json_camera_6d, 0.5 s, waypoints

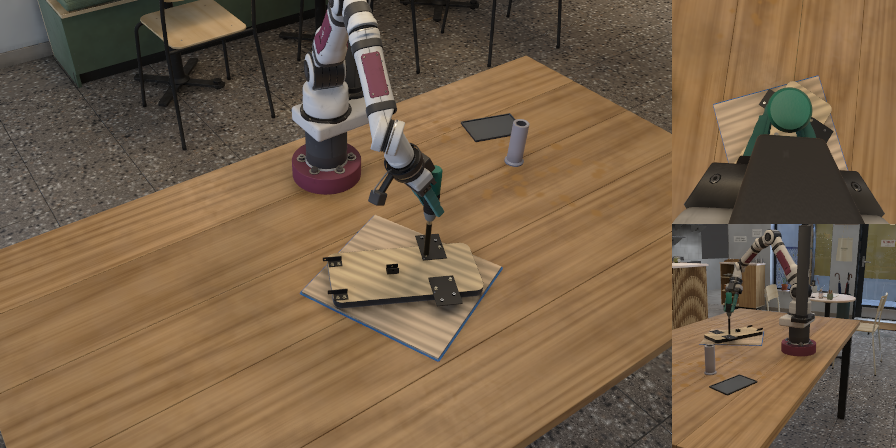R 188 -37 1385, 41 46 78, 58 53 -62, 30. Camera 1045, 0 -76 -65
{"arm": {"position": [0.188, -0.037, 1.385], "rotation": [0.701, -0.712, 0.054, 0.583, 0.527, -0.618], "gripper": 0.030}}

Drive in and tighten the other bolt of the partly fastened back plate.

{"arm": {"position": [0.190, -0.036, 1.385], "rotation": [0.701, -0.712, 0.054, 0.583, 0.527, -0.618], "gripper": 0.000}}
